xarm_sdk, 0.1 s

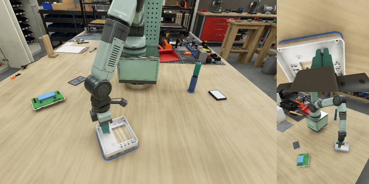R 469 -125 42, -1 0 -100, -88 -48 0, 6. Camera 887 24 534, -82 -2 -57, -4 100 2
arm.set_servo_cartesian([469.3, -125.0, 42.2, 179.8, 0.4, -61.3])
arm.set_gripper_position(55)

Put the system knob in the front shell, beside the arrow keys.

arm.set_servo_cartesian([469.2, -124.9, 40.2, 179.9, -0.1, -61.3])
arm.set_gripper_position(45)
